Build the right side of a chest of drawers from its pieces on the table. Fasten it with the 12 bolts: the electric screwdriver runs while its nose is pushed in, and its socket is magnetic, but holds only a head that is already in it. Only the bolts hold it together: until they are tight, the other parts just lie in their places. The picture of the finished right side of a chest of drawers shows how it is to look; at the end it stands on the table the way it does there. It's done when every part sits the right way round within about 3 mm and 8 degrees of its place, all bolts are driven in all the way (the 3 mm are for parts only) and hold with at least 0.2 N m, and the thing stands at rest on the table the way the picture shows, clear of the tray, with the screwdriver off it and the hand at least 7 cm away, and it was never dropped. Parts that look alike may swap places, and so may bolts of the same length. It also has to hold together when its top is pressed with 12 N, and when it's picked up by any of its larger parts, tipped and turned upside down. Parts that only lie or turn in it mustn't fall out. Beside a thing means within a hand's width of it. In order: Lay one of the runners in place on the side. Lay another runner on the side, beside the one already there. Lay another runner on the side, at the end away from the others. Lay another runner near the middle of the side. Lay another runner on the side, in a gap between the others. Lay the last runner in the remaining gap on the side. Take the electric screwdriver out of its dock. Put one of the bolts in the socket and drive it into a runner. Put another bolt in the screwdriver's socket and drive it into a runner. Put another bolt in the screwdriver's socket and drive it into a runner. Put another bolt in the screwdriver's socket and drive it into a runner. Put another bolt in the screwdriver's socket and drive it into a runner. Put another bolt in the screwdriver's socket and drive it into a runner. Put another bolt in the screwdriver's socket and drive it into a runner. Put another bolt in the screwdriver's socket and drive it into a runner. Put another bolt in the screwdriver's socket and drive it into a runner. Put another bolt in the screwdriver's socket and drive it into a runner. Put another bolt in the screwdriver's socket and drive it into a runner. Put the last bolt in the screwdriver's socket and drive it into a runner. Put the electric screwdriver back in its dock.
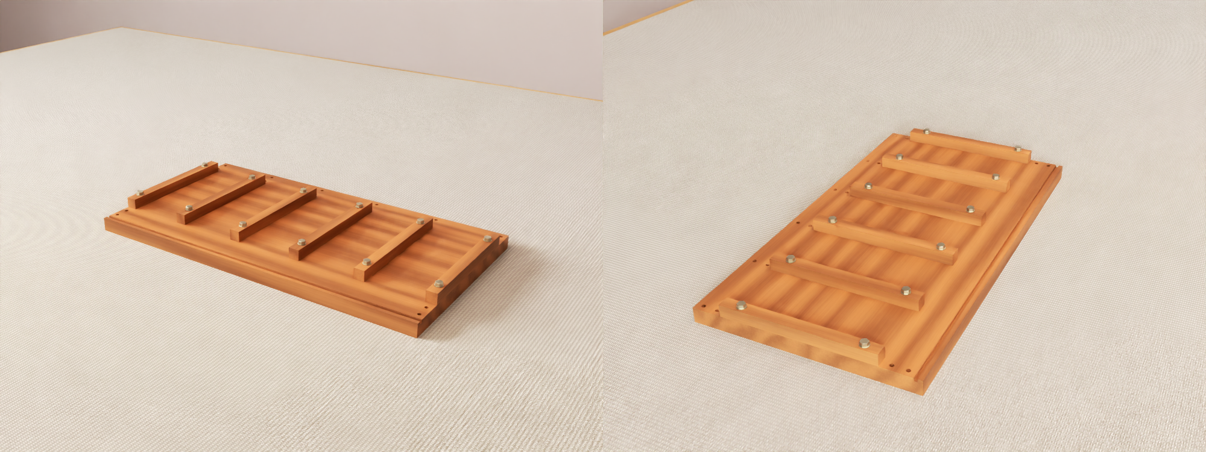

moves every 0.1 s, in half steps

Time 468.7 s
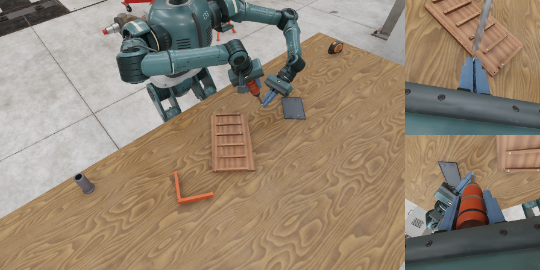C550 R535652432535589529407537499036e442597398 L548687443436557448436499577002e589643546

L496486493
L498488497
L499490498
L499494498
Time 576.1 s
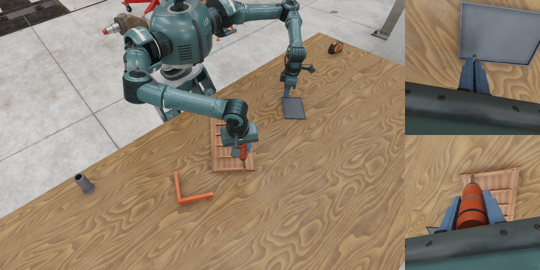C550 R519675375514598512401515495036e441613395 L583704476499600497478497402002e591636552

R471506480517500478500 L476482480487542513500
R474506481515500479500 L471492475484550512500
R477502481514500484500 L470496474481552511500
R482492485512500488500 L470494474478552511500
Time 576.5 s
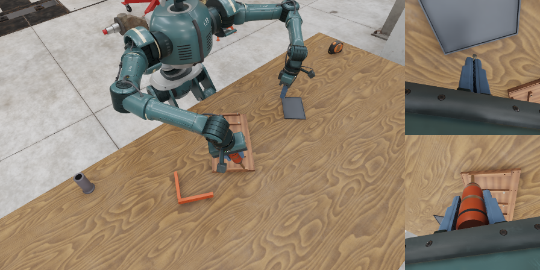C550 R514676371528593523404529497036e430619392 L577702471487598487446482418002e591636552

R489476493506500491500 L473494474477552509500e500500500
R496462505 L474494476475552508500
R504452518 L474492476474550507500
R512448539502500499500 L472492477474548507500
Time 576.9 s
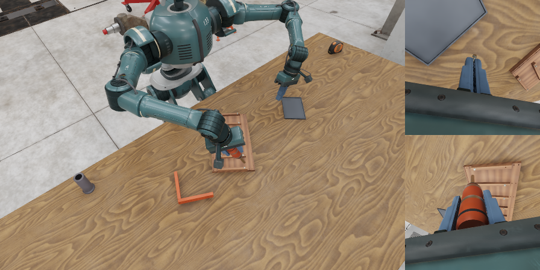C550 R513668373531592525405532498036e428617392 L571700466475594477421466449002e591637552

R521450565 L474490476471548506500
R528454584502500496500e494470506 L474490476469548503500
R532458595 L474490476468548501500
R532458600 L471490475466548502500
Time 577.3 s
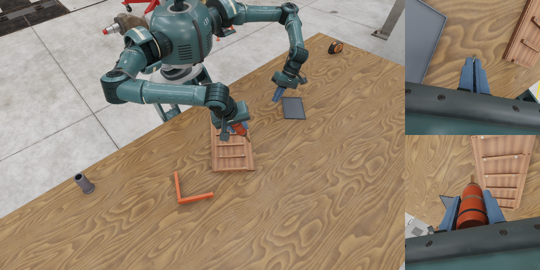C550 R519659392532591526406534499036e427611393 L565698460462587468410457489002e590639552

R533460597503500498500 L473488474465544500500
R534464594 L471490475464544498500
R533466590e525470510 L471488475461542498500
R533468590502500496500 L474488476460542496500
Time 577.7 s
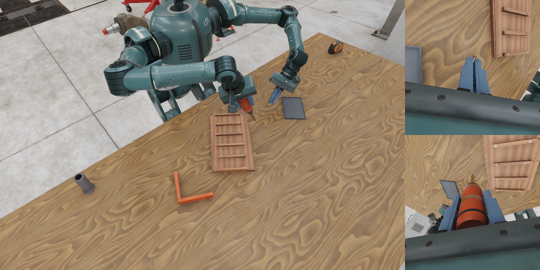C550 R527651412533590527406535499036e431605395 L559695455451577459413461530002e590642551

R532470591 L474488476459540494500
R528476584 L474490476459538494500
R524488567502498499500e529478513 L474492476456536494500e498514492
R521502550 L474490476456534494500
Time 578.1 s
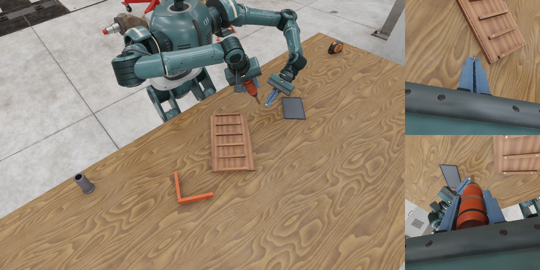C550 R533648429534590528407536499036e438600398 L553693449442565451425480563002e589646550

R516516530502500499500 L478492479461530493500
R510522517 L482494483468524494500
R507518508 L486496488479516496500
R504508502 L491498494487508498500
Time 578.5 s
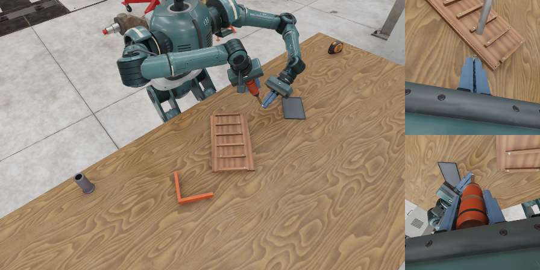C550 R535652432534589529407536499036e441601398 L550692446436557448436497577002e589650548

R501502502 L496498498495504499500
hold
hold
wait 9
L500498500
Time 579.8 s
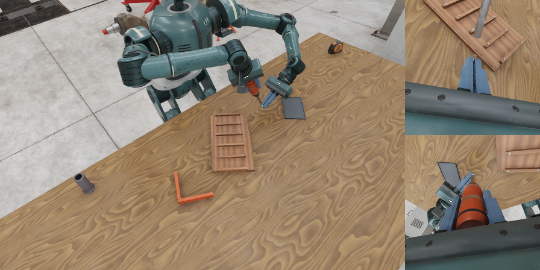C550 R535652432534589529407536499036e442601398 L549692445436557448437498577002e589650548

L498494497
L494486494
L492482491
L492480491
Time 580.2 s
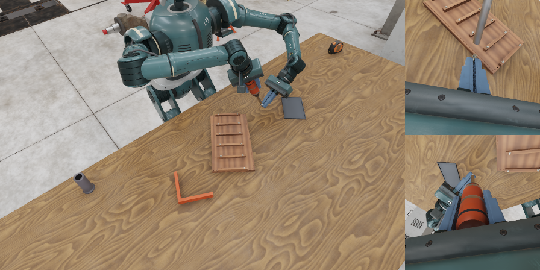C550 R535652432534589529407536499036e442601398 L549689444436557448436498577002e589649547

L492482491
L493484492
L497488495
L498492497
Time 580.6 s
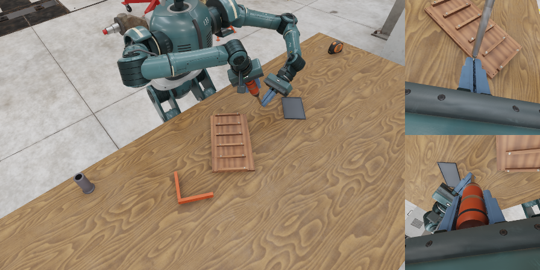C550 R535652432534589529407536499036e442601398 L547686443436557448437498577002e589648545

L499494498
hold
hold
hold
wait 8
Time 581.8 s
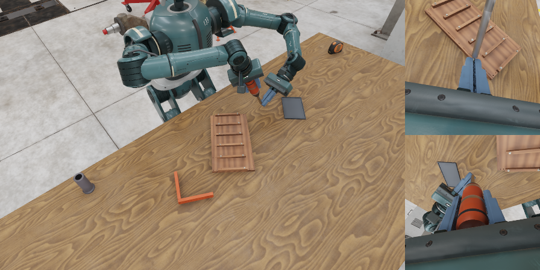C550 R535652432535589529407536499036e441601398 L547685442436557448437498577002e589648545

L500498500500500500515
L500500500
hold
hold
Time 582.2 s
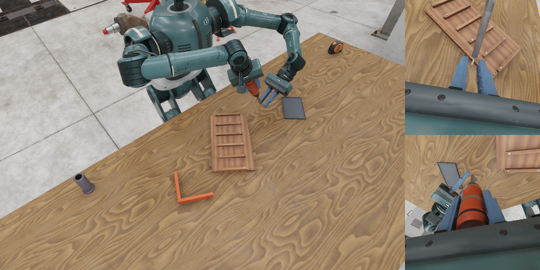C550 R535652432534589529407536499036e442601398 L547685442436557448436498577017e589648545

hold
L504498502
L508496505
L517490513
L528482523501498497540
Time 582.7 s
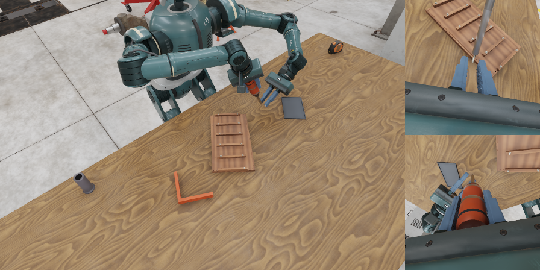C550 R535652432534589529407536499036e442601398 L549684444436557448436498577017e589648547

L535474535505496490540
L539468542509494480540
R496498493 L539462544515492470540
R491500485498500501500 L536458548520488460540
